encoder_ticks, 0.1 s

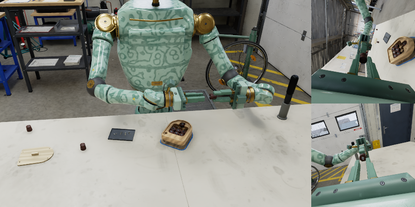R joints 53 15 -62 88 -68 38 -84, 474 144 220, 0 100 0, 100 0 0, 18. L joints 28 27 3 87 155 -115 55, 474 209 219, 0 -100 0, 0 0 -100, 20. Torso joints 292. Camera 1355 -145 756, -84 10 -53, 11 99 0
2656,2216,1348,3045,1277,2482,1087,18,2365,2359,2079,3042,3816,740,2678,20,292

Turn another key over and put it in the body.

2657,2211,1346,3041,1276,2480,1087,18,2365,2359,2079,3041,3816,740,2678,14,292
